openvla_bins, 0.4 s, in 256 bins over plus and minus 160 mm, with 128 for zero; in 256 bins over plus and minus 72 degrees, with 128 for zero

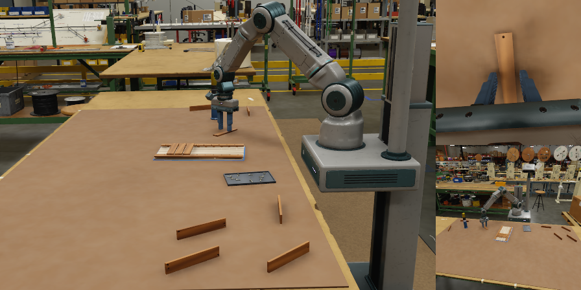R 30 -73 2090, 2 96 28, -77 -17 62, 35. Base. Camera 547, -2 -96 -28

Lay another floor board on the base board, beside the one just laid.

128 131 129 128 128 128 107 128 128 128
